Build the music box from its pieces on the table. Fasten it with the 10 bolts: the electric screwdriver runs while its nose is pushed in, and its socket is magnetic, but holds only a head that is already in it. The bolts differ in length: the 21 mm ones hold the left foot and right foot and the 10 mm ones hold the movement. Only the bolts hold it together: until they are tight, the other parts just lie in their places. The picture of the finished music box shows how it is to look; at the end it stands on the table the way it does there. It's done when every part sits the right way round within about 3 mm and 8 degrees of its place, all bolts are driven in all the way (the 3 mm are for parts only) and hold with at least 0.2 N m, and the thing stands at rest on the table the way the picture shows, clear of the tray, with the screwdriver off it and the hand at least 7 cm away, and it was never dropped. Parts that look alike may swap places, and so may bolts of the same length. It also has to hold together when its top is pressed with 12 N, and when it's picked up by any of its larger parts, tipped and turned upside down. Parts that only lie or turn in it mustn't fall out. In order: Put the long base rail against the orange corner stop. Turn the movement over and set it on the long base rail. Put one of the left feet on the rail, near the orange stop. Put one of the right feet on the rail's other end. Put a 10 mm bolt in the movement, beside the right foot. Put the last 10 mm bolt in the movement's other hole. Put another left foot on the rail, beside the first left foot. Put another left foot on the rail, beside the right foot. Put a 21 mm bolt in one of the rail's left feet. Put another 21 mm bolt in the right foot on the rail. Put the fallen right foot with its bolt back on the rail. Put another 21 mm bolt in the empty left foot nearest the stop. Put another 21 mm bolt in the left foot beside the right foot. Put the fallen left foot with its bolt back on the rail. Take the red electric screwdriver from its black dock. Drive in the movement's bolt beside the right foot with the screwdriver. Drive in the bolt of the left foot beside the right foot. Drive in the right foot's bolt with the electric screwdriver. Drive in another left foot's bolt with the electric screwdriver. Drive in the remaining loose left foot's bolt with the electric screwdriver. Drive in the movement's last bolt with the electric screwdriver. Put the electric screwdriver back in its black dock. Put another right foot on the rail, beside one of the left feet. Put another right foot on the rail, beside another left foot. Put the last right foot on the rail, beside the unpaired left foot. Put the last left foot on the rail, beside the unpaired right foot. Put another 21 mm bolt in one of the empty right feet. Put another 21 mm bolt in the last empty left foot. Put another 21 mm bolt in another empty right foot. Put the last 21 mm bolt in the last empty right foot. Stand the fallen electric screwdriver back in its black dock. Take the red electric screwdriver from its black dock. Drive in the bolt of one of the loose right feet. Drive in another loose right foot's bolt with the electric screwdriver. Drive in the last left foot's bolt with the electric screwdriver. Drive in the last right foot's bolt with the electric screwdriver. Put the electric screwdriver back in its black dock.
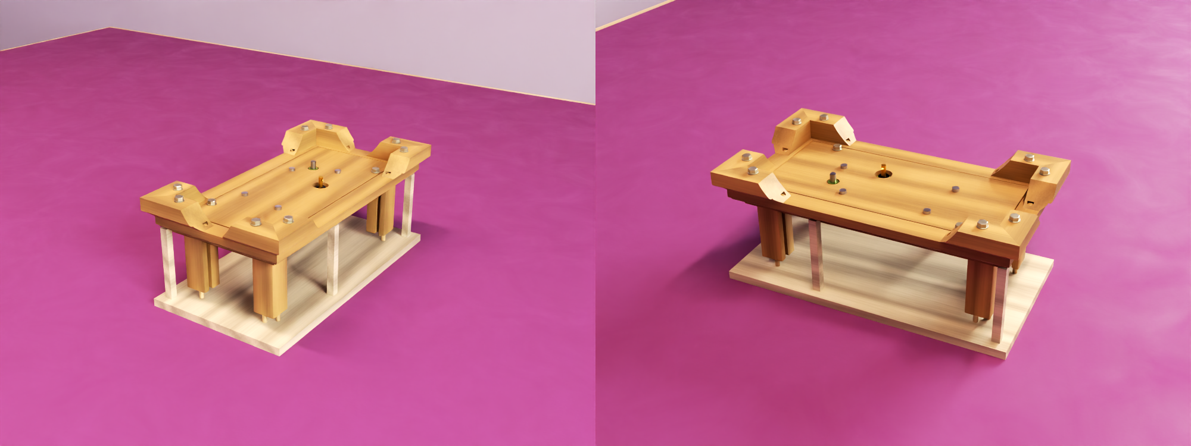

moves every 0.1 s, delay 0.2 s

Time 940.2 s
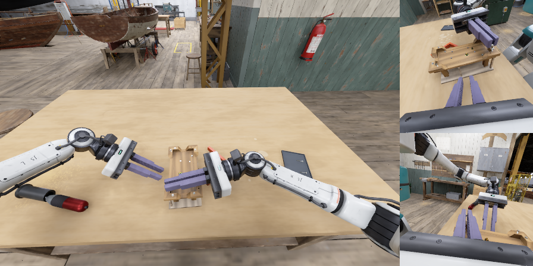C544 R472603298403510479479503598006e597591269 L460623320576564497495501400020e373568257

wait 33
R501502500502500501500
R501503500
R500503500
R499502500
R500502500
R500503500
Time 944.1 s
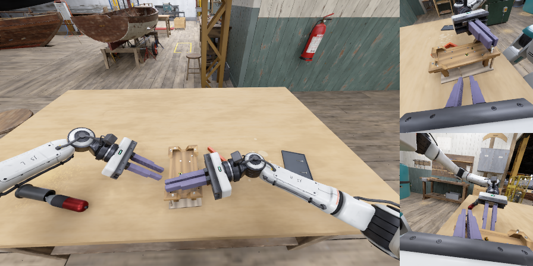C544 R472604298403509479479501598006e597592268 L460623320576564497495501400020e373568257

R500504500
hold
hold
hold
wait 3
R500502500
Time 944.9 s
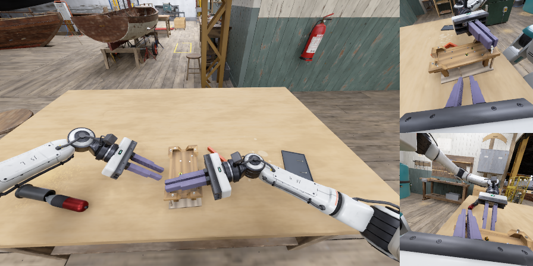C544 R472604299403508479479501598006e597593268 L460623320576564497495501400020e372568257

R500499499
R500498500
hold
R499500500
R499502500
R500503500
